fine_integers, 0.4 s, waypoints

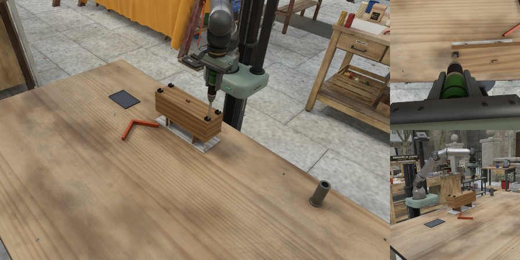R 550 335 1084, 0 0 -100, 7 -100 0, 33. Base. Camera 1249 896 1620, -57 -51 -65, -70 71 6
54960,33496,108381,31349,1089,41,3288,0,0,0

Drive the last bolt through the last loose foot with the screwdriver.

55310,32434,110381,31378,1190,45,2290,1,67,0
